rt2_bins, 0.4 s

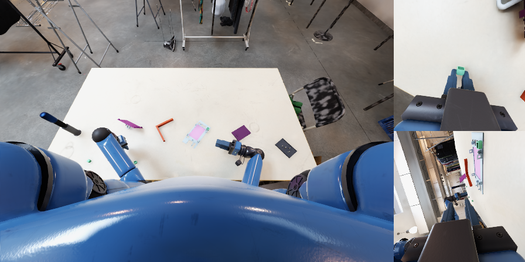R 376 -124 99, 33 94 -5, -8 -2 -100, 27. L 362 448 45, 6 4 -100, 52 -86 0, 16. Base. Head 0 63. Camera 93 1 821, 45 0 -89, 0 -100 0

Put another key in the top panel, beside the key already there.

0 150 153 134 97 112 164 182 156 66 138 155 94 51 255 128 128 128 128 128
